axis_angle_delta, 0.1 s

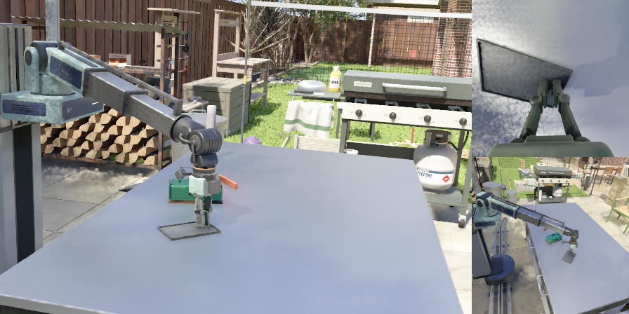R 764 -460 18, 2 -1 -100, 43 90 0, 10. Base. Camera 1143 -1907 555, -20 95 -23, 98 21 5

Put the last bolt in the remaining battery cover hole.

position: 0.0 0.0 -0.1; gripper: 0.5
